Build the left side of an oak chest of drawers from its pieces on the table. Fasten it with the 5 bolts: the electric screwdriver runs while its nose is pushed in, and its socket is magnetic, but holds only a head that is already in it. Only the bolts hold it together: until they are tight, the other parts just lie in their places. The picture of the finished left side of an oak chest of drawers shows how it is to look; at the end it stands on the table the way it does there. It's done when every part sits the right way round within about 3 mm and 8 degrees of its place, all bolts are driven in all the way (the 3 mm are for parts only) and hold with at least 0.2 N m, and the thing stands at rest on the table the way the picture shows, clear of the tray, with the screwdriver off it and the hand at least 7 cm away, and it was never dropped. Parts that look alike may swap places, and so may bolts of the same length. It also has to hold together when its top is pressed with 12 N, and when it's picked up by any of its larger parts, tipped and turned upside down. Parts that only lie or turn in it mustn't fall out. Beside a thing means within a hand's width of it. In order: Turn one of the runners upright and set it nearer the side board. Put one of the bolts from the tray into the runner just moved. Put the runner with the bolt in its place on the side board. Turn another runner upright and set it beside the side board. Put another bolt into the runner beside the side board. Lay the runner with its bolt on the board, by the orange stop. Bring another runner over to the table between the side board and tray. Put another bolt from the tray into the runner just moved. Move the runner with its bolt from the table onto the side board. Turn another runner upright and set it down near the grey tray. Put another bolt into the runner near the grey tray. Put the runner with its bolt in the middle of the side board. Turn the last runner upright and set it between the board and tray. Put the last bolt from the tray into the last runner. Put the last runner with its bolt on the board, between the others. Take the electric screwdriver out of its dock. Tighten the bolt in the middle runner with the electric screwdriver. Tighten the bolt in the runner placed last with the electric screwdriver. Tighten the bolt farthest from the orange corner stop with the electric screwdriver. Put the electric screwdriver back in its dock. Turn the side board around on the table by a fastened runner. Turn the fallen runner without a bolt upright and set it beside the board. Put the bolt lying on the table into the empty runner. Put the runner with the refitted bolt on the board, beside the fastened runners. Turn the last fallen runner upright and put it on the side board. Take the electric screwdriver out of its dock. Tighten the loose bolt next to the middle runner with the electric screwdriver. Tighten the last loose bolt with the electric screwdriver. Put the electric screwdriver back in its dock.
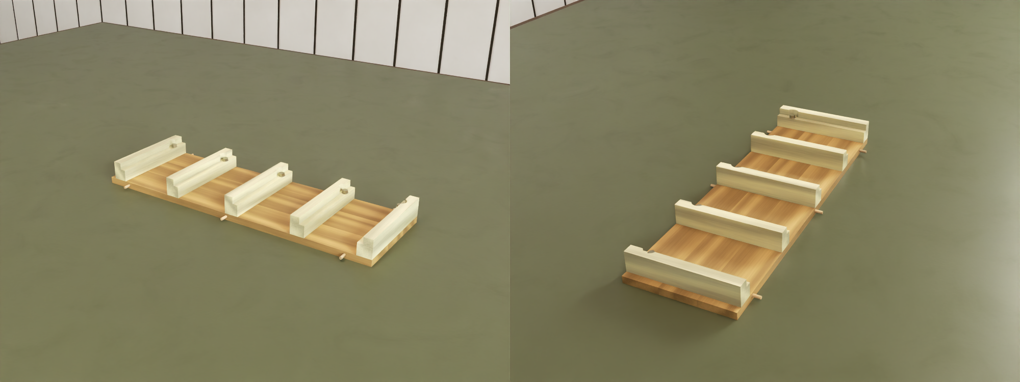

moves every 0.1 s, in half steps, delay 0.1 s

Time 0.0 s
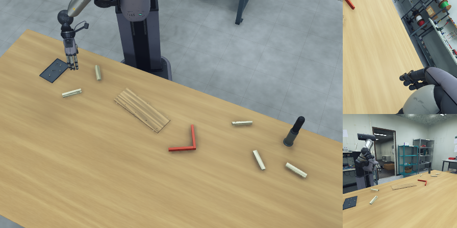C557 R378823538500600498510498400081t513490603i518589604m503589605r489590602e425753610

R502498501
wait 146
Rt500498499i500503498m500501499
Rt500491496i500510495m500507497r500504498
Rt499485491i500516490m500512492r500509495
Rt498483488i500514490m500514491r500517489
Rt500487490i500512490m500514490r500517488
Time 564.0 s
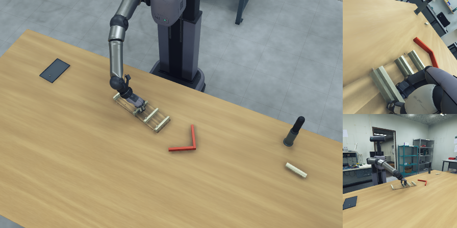C557 R451882506504600499589497454005t512531604i517549605m504548605r489545601e430809583

hold
hold
hold
Rt501508497
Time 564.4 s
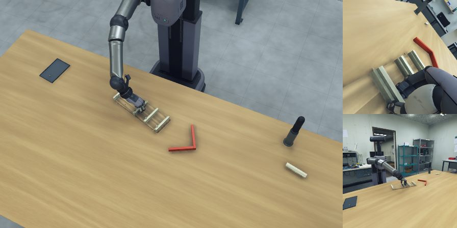C557 R451882506504600499589497454005t512531604i517549605m504548605r489545601e430809583

hold
Rt501505499i500497499m500497499
Rt500501500i500499500m500499500
Rt500499500i500501500m500501500r500501500
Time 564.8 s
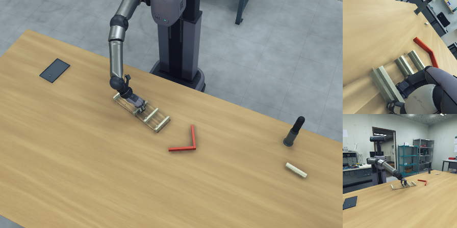C557 R451882506504600499589497454005t513530604i517549605m504548605r489545601e430809583

Rt500498500i500503500m500503500r500503500
Rt500496500i500504500m500505500r500505500
Rt500493500i500507500m500508500r500509500
Rt500490500i500508500m500510500r500509501
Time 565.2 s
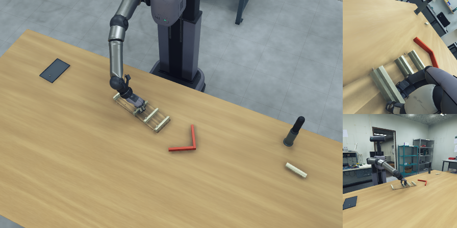C557 R451882506503600500589497454012t513528604i518553605m503551605r489549601e430809583

Rt500489500r500510501
Rt500491500
Rt500496501
R502496501
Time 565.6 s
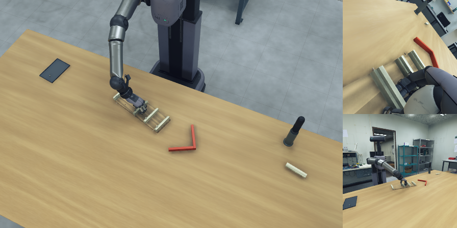C557 R451882506503600500589497454030t512517604i518560605m503560605r489559602e430809583

R502494501t500501501
R502488501
R502476501
R502468501t500501500
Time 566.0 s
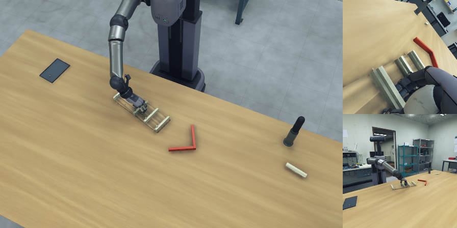C557 R451881506503600500589497454030t513518605i518560605m503560605r489560602e430808583

R502462501
R502464501
R500474503
hold
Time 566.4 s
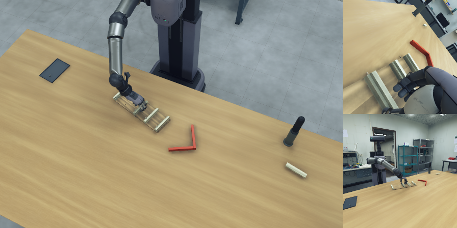C557 R451876506503600499589497454029t513518605i518560605m503560605r489560602e429804584

hold
hold
hold
hold
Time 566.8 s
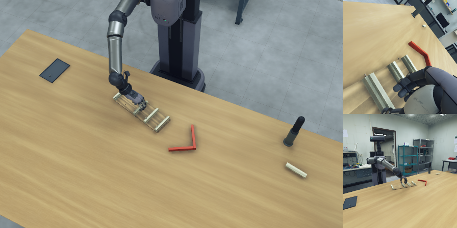C557 R451875506503600499589497454029t513518605i518560605m503560605r489560602e429803584

hold
hold
hold
hold
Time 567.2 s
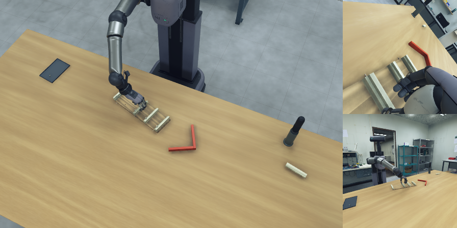C557 R451875506503600499589497454029t513518605i518560605m503560605r489560602e429803584

hold
hold
hold
hold
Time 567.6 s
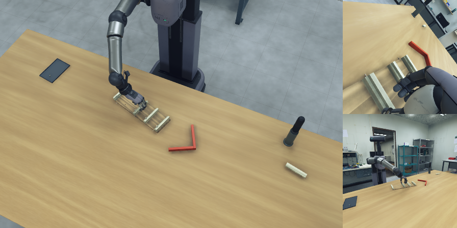C557 R451875506503600500589497454029t513518605i518560605m503560605r489560602e429803584

hold
hold
hold
hold
